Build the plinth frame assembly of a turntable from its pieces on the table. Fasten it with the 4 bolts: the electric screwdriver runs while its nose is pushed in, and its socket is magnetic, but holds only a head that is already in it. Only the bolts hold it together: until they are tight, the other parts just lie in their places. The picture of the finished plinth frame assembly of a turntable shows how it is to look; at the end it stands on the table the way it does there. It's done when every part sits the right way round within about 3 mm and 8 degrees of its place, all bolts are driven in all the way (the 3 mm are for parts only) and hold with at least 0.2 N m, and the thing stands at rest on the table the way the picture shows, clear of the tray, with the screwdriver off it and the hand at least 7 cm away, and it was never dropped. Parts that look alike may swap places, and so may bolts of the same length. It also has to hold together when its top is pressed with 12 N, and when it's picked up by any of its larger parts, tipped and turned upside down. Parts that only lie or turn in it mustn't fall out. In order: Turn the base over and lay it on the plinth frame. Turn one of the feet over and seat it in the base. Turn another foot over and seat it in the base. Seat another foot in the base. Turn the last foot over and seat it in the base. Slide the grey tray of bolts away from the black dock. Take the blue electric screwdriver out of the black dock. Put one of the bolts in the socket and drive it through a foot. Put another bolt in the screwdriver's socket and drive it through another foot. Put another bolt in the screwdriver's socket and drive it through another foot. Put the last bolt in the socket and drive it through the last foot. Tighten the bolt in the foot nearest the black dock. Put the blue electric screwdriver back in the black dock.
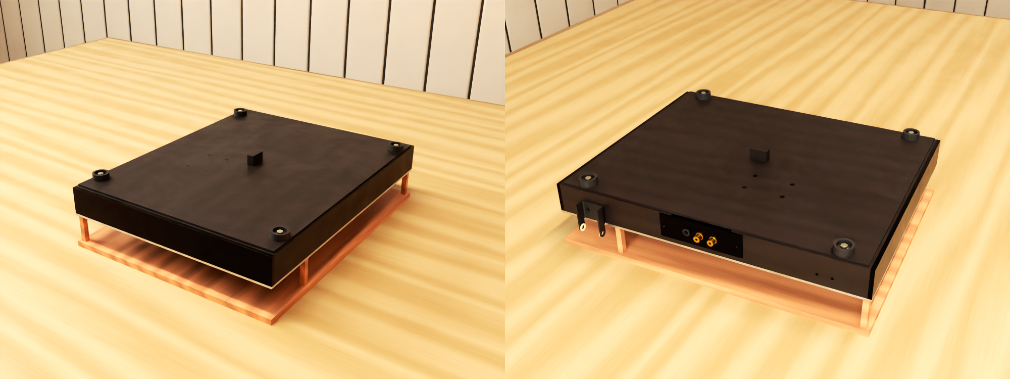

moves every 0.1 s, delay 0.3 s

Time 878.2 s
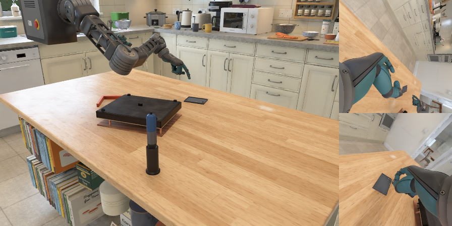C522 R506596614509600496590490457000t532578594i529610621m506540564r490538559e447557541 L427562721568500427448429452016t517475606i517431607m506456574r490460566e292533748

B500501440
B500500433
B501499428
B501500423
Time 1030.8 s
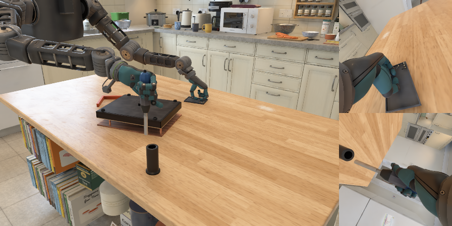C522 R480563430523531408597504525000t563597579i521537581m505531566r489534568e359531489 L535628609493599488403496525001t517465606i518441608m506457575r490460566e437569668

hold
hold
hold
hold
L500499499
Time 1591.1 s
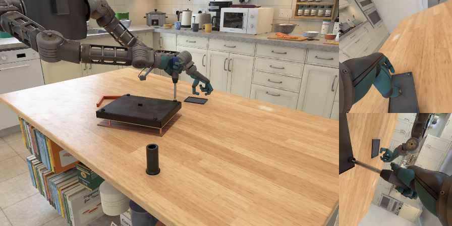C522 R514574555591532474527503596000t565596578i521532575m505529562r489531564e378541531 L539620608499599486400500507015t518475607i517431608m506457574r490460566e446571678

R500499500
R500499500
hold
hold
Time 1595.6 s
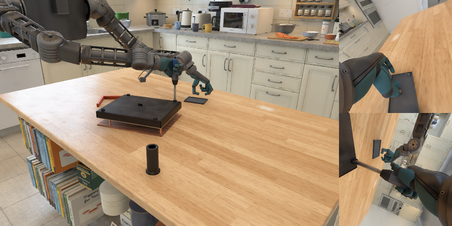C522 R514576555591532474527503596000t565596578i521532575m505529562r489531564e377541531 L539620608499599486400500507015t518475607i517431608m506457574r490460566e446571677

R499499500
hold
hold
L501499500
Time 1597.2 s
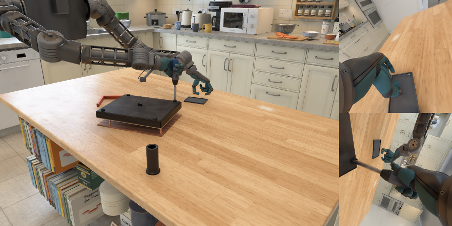C522 R514576555591533474527503596000t565596578i521532575m505529562r489531564e378541532 L539620608499599486400500507015t518475607i517431608m506457574r490460566e446570677

R497500498
R498500497
R501500498
R502500499
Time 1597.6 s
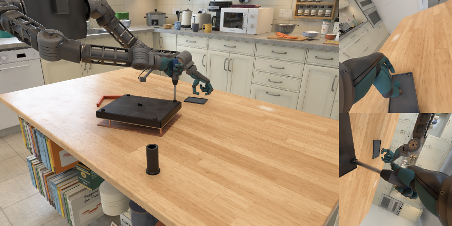C522 R514576556591533474527503596000t565596578i521532575m505529562r489531564e378539531 L539620608499599486400500507015t518475607i517431608m506457574r490460566e446570677

R503500501
R502500502
R501500503
R499500502
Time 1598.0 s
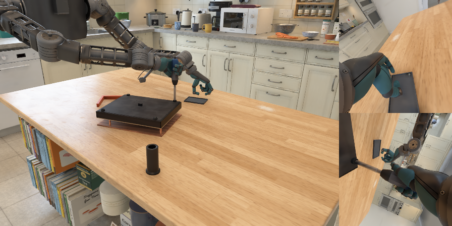C522 R514577555591533474527502596000t565597578i521532575m505529562r489531564e378540531 L539620608499599486400500507015t518475607i517431608m506457574r490460566e446570677

R497500501
R498500499
R499500498
R500501499
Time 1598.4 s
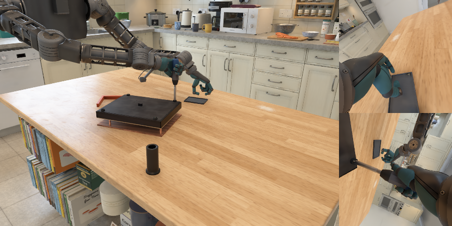C522 R514577556591533474527503596000t565596578i521532575m505529562r489531564e378540531 L539620608499599486400500507015t518475607i517431608m506457574r490460566e446570677

R501501500
R501502501
R501504500
R500504500
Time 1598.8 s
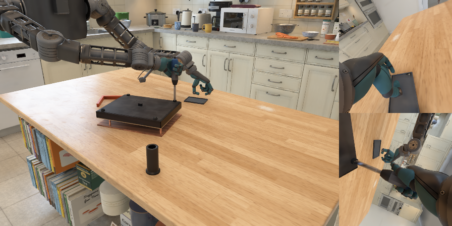C522 R514577555591532474527503596000t565596578i521532575m505529562r489531564e377540531 L539620608499599486400500507015t518475607i517431608m506457574r490460566e446570677

R500504500
R500504500
hold
R499503499
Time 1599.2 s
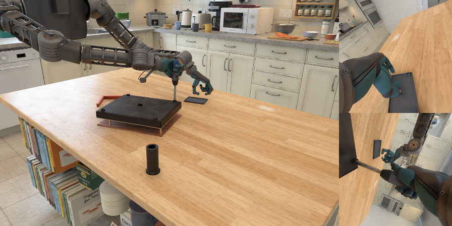C522 R514577555591533474527503596000t565596578i521532575m505529562r489531564e378540532 L539620608499599486400500507015t518475607i517431608m506457574r490460566e446570677

hold
hold
hold
hold
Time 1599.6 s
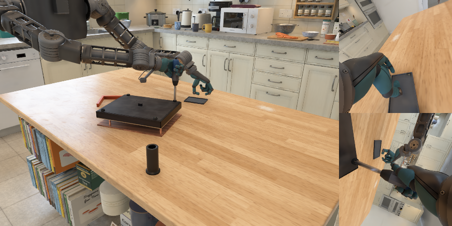C522 R514577555590534474527503596000t565596578i521532575m505529562r489531564e378540532 L539620608499599486400500507015t518475607i517431608m506457574r490460566e446570677

hold
hold
hold
hold
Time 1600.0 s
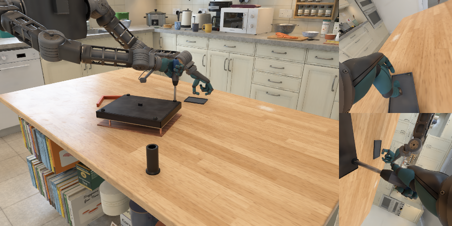C522 R514578555590534474527503596000t565596578i521532575m505529562r489531564e378540532 L539620608499599486400500507015t518475607i517431608m506457574r490460566e446570677

hold
hold
hold
hold
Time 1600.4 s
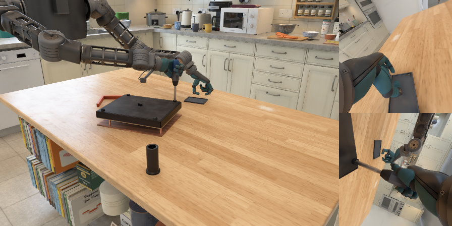C522 R514578555591534474527503596000t565596578i521532575m505529562r489531564e378540532 L539620608499599486400500507015t518475607i517431608m506457574r490460566e446570677

hold
hold
hold
hold
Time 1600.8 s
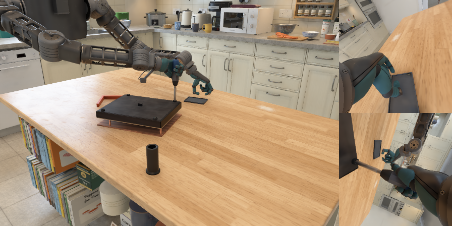C522 R514578555591534474527503596000t565596578i521532575m505529562r489531564e378540532 L539620608499599486400500507015t518475607i517431608m506457574r490460566e446570677

R499503500
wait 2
R498504500
hold
R499504500
hold
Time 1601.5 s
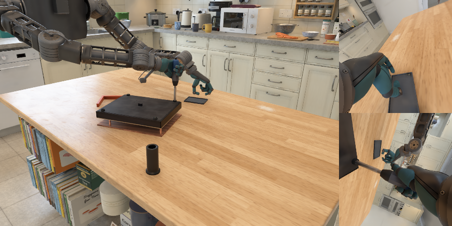C522 R514578555591534474527503596000t565596578i521532575m505529562r489531564e378540532 L539620608499599486400500507015t518475607i517431608m506457574r490460566e446570677

hold
R499504500
hold
hold
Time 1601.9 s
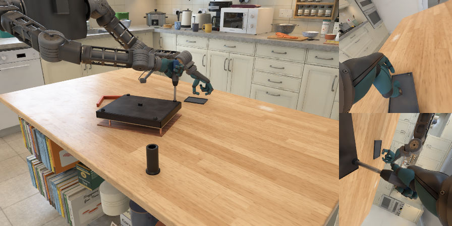C522 R514578555591534474527503596000t565596578i521532575m505529562r489531564e378541532 L539620608499599486400500507015t518475607i517431608m506457574r490460566e446570677

hold
hold
hold
hold
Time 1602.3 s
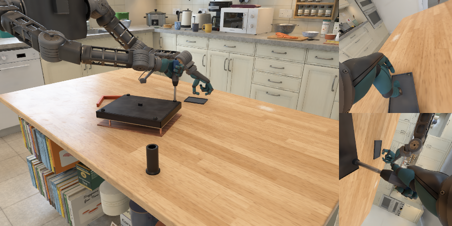C522 R514578555591534474527503596000t565596578i521532575m505529562r489531564e378541533 L539620608499599486400500507015t518475607i517431608m506457574r490460566e446570677

R498504500
hold
R499504500
R499504500
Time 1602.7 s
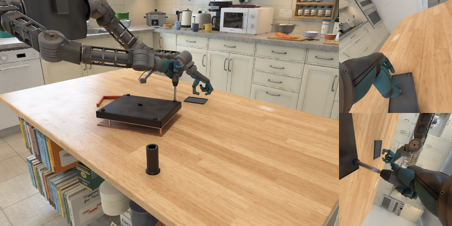C522 R514578555591534474527503596000t565596578i521532575m505529562r489531564e378541533 L539620608499599486400500507015t518475607i517431608m506457574r490460566e446570677

hold
R499505500
hold
hold
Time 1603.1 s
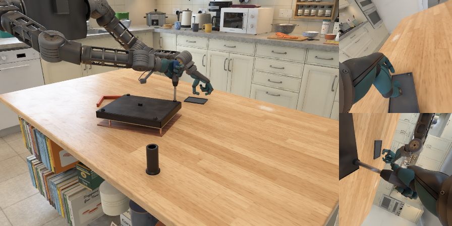C522 R514578555591534474527503596000t565596578i521532575m505529562r489531564e378541533 L539620608499599486400500507015t518475607i517431608m506457574r490460566e446570677

R499503499
hold
hold
R499504500
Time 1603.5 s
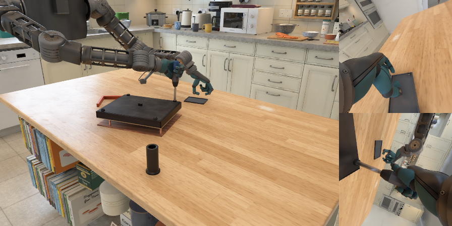C522 R514579555590534474527503596000t565596578i521532575m505529562r489531564e378541533 L539620608499599486400500507015t518475607i517431608m506457574r490460566e446570677

hold
hold
hold
Rr500502495
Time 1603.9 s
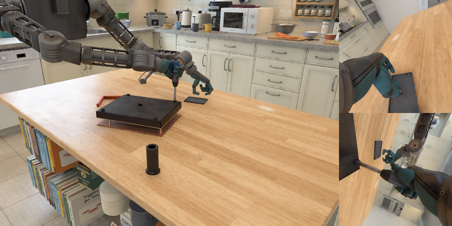C522 R514579555591534475526503597000t566596578i521532576m505529563r489531565e378541533 L539620608499599486400500507015t518475607i517431608m506457574r490460566e446570677

hold
hold
hold
hold
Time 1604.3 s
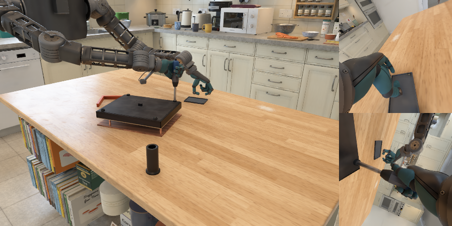C522 R514579555590534474526502596000t565596578i521532575m505529562r489531564e378541533 L539620608499599486400500507015t518475607i517431608m506457574r490460566e446570677

hold
hold
R498502500
R498500500
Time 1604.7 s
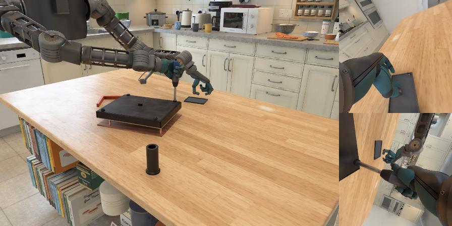C522 R514579555590534474527502596000t565596578i521532575m505529562r489531564e378541533 L539620608499599486400500507015t518475607i517431608m506457574r490460566e446570677

R498499500
R499499500
R499498501
R499495500
R499492500
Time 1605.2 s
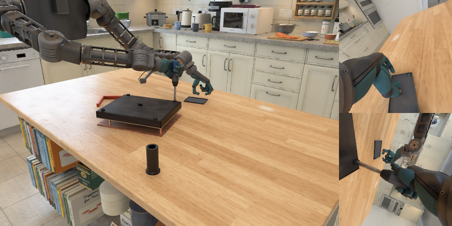C522 R514578555591534474527503596000t565596578i521532575m505529562r489531564e378541532 L539620608499599486400500507015t518475607i517431608m506457574r490460566e446570677

R501486500
R502484500
R502485500
R501489499
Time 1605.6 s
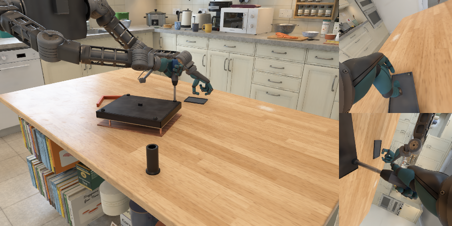C522 R513577555591532474527503596000t565596578i521532575m505529562r489531564e378540531 L539620608499599486400500507015t518475607i517431608m506457574r490460566e446570677

R500494499
hold
hold
hold
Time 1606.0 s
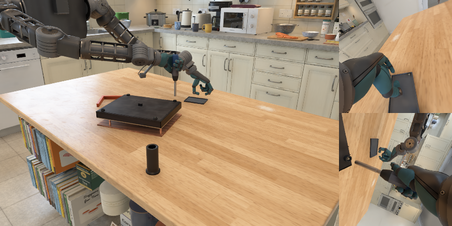C522 R514571555591532474527503596000t565596578i521532575m505529562r489531564e378535528 L539620608499599486400500507015t518475607i517431608m506457574r490460566e446570677

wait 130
L499500498501500500500
L498501496502500501500
L497502490503500502500
L496502485505500503500
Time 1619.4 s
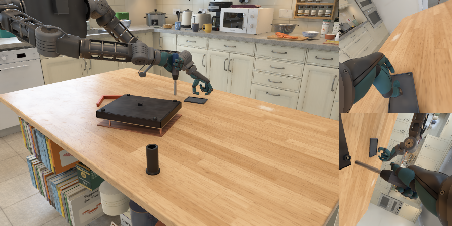C522 R514571555591532474527503596000t565596578i521532575m505529562r489531564e378535528 L539620608499599486400500507015t518475607i517431608m506457574r490460566e446570677

L495502481507500504500
L494502480508501504500
L495502483507500503500
L496502488505500502500
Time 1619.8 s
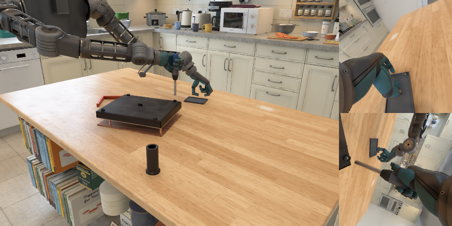C522 R514571555591532474527503596000t565596578i521532575m505529562r489531564e378535528 L537620605497599491400497507015t518475607i517431608m506457574r490460566e447570674

L498501494
hold
hold
hold
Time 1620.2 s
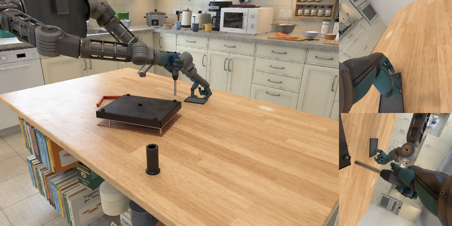C522 R514571555591532474527503596000t565596578i521532575m505529562r489531564e378535528 L535621599492600500401492507015t518475607i517431608m506457574r490460566e449569665

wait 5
L501501500
L501502500
L500503500
L500504500
L500504500
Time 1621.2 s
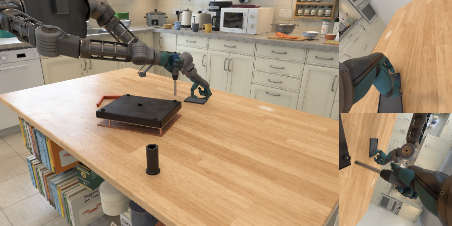C522 R514571555591532474527503596000t565596578i521532575m505529562r489531564e378535528 L535622598492600500401492507015t518475607i517431608m506457574r490460566e450569665

L501504500
L501503499
L501503499
L501503500
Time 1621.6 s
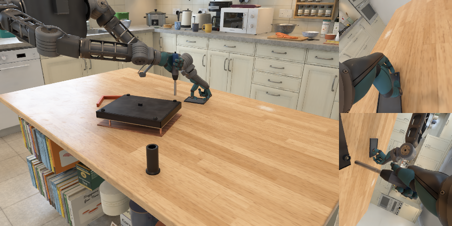C522 R514571555591532474527503596000t565596578i521532575m505529562r489531564e378535528 L535623598492600501401492507015t518475607i517431608m506457574r490460566e449569664

L501503500
L500503500
L500503499
L500503500
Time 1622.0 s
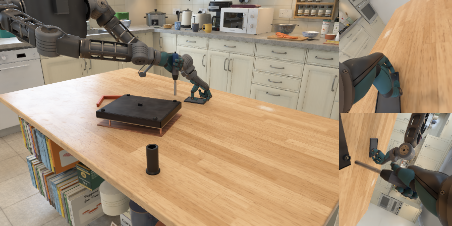C522 R514571555591532474527503596000t565596578i521532575m505529562r489531564e378535528 L535624598492600500401492507015t518475607i517431608m506457574r490460566e449570664

L500503500
L500503500
L500503500
L500500500
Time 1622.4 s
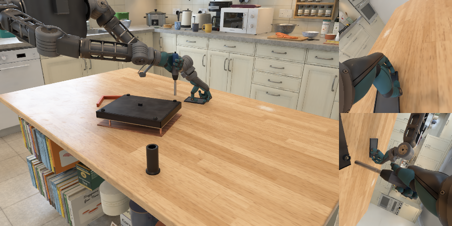C522 R514571555591532474527503596000t565596578i521532575m505529562r489531564e378535528 L535626598492600500401492507015t518475607i517431608m506457574r490460566e449570663

hold
hold
hold
hold
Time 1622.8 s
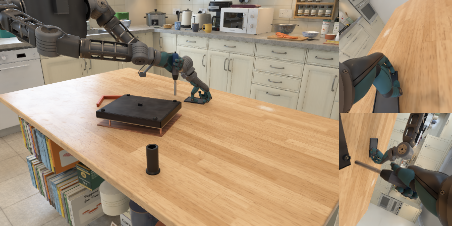C522 R514571555591532474527503596000t565596578i521532575m505529562r489531564e378535528 L535626598492600500401492507015t518475607i517432607m506457574r490460566e449570663

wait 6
L500499500
L500497500
L500496500
L502494502499500500500t500499499i500501499
L505492505497500499500t500496499i501504499m500500499r500500499
L508490510494500497500t500492497i501507497m500500497r500500497
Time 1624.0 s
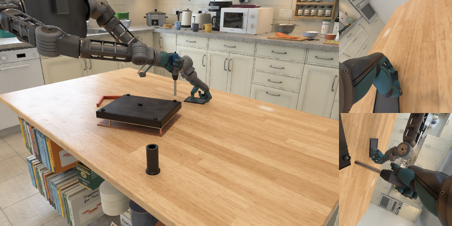C522 R514571555591532474527503596000t565596578i521532575m505529562r489531564e378535528 L535626598492600500401492507015t518475607i517431608m506457574r490460566e449570664

L512490514492500496500t501487496i502511496
L512491515491500496500t501489496i502510496m500500497r500500497
L510493512493500497500t501490496i501509496m500500497r500500497
L506495507495500497500t501492498i501507498m500500497r500500497
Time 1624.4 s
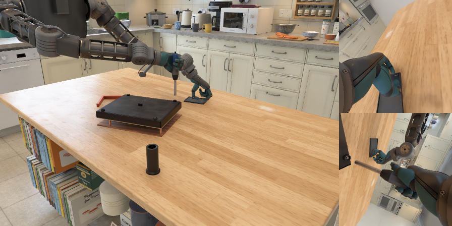C522 R514571555591532474527503596000t565596578i521532575m505529562r489531564e378535528 L537623600494600496400494507009t518471605i518435606m506456573r490460564e449570667

Lt501494498i501506499m500500497r500500497
Lt500496499i500504500m500500497r500499497
Lt499508504i499494505m500500503r500500506
hold
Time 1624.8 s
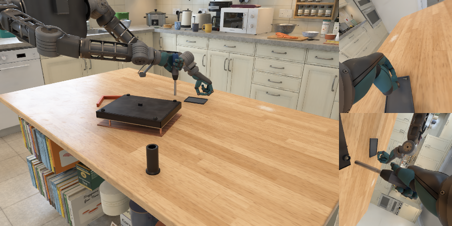C522 R514571555591532474527503596000t565596578i521532575m505529562r489531564e378535528 L541620604498599487400499508000t519458602i520446602m506457569r490460560e448570673

hold
Lm500500502r500500502
Lm500500504
hold
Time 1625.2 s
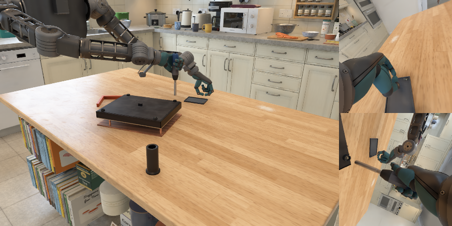C522 R514571555591532474527503596000t565596578i521532575m505529562r489531564e378535528 L541620605499599486400500508000t518463605i519442607m507457570r490460564e447570673

hold
hold
hold
hold
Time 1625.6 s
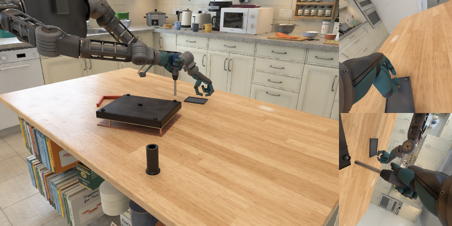C522 R514571555591532474527503596000t565596578i521532575m505529562r489531564e378535528 L541620605499599486400500508002t518466606i519440608m507457574r490460566e447570673

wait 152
Lt500501500i499499500
L499500499501500501500
L497500497503500502500t500504500i499496500
L494501493505500503500
L492503490506500503500t500504500i500496500
L490503488507500503500t500504501i500496500
L490504489507500504500t500505500i500496499
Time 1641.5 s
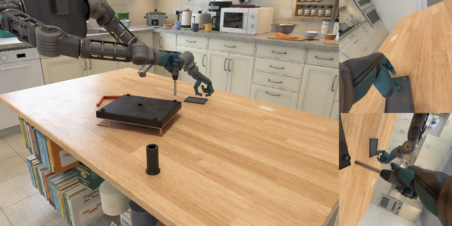C522 R514571555591532474527503596000t565596578i521532575m505529562r489531564e378535528 L540620604497599489400498508006t517468606i518438608m507457574r490460566e448570672

L492502491506500503500
L495501494504500502500i499498500
L497501496
L499501499501500501500
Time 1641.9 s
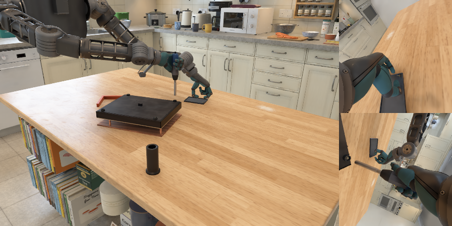C522 R514571555591532474527503596000t565596578i521532575m505529562r489531564e378535528 L536621600492600498401493507014t518474606i518433607m507457574r490460566e449570667

hold
hold
hold
hold
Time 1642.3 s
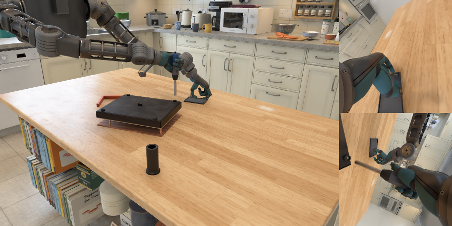C522 R514571555591532474527503596000t565596578i521532575m505529562r489531564e378535528 L535622599491600501401491507015t518475606i517431608m507457574r490460566e449569665

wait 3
L500501500
L500502499
L500504500
L500504500
L500505500
L500504500
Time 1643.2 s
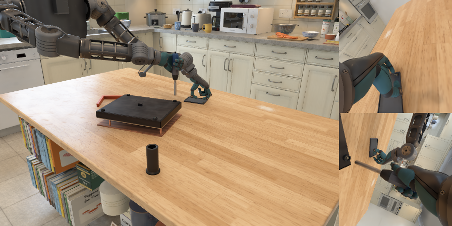C522 R514571555591532474527503596000t565596578i521532575m505529562r489531564e378535528 L535622599491600501401491507015t518475606i517431608m507457574r490460566e449569665

L500503500
L501503500
L501503500
L500502500
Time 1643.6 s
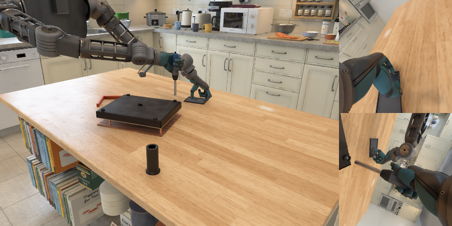C522 R514571555591532474527503596000t565596578i521532575m505529562r489531564e378535528 L535624599491600501401491507015t518475606i517431608m507457574r490460566e449570664

L500502500
L500503500
L500503500
L500503499
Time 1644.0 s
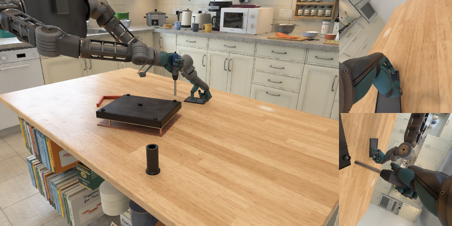C522 R514571555591532474527503596000t565596578i521532575m505529562r489531564e378535528 L535625599491600501401491507015t518475606i517431608m507457574r490460566e449570664

L500503499
L500500500
hold
hold
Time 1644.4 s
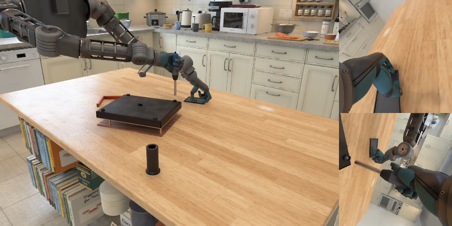C522 R514571555591532474527503596000t565596578i521532575m505529562r489531564e378535528 L535626599491600501401491507015t518475606i517432607m507457574r490460566e449570664

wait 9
L500501500i500501500
hold
L499502501
L498501502
L497501502
L497501503
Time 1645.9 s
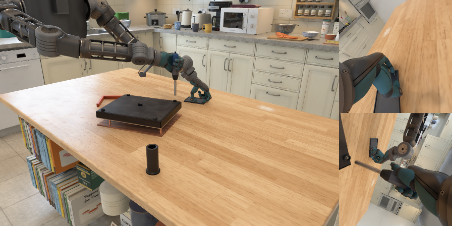C522 R514571555591532474527503596000t565596578i521532575m505529562r489531564e378535528 L535626599491600501401491507015t518475606i517432608m507457574r490460566e449570664

L497501503i500499500
L498500503
L498500503
L498501503
